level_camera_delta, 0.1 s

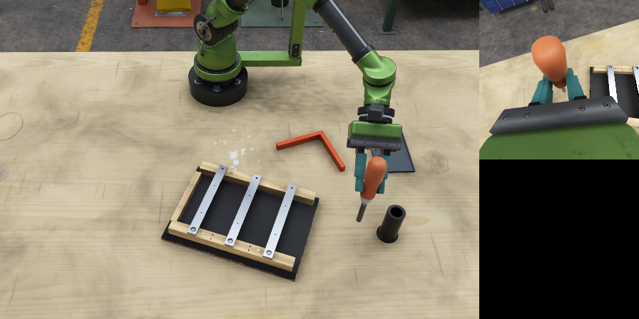R 251 774 581, -10 60 -79, -99 0 12, 29. Camera 983, 0 77 64, 100 0 0

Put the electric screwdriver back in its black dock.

R549492513500477499471
